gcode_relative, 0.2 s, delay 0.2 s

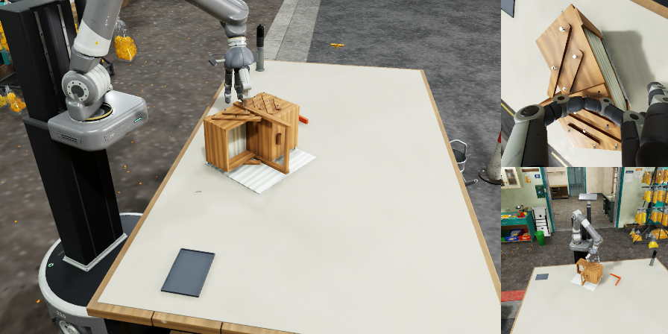R 479 279 207, 28 -28 -92, -65 65 -39, 0, tips 0 -13 158, 30 112 167, 0 8 160, -30 113 166. Base. Camera 1168 -934 855, -40 73 -55, 88 48 0

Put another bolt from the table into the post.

G91 G1 X0.3 Y-0.4 Z-1.1
